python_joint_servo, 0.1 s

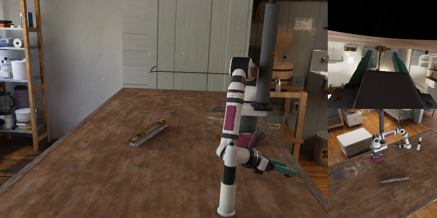R joints -73 72 87 19 100 -14, -92 328 24, -88 -32 -34, 34 -94 0, 46. Camera 251 1308 470, 8 -96 -25, -100 -9 2
arm.servo_j([-1.283, 1.252, 1.516, 0.323, 1.748, -0.244])
arm.gripper.move(0.046)

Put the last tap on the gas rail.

arm.servo_j([-1.305, 1.201, 1.523, 0.277, 1.752, -0.226])
arm.gripper.move(0.026)
